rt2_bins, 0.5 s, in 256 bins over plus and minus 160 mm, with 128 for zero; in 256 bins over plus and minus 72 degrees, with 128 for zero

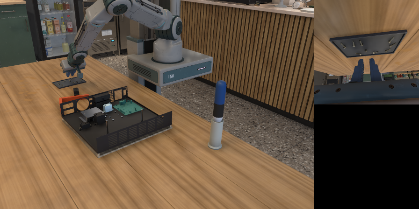R -242 -405 809, -71 0 -70, 0 -100 0, 13. Base. Camera 1146 -868 1304, -72 54 -43, 59 81 0

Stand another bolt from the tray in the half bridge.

0 124 128 115 128 135 131 225 128 128 128
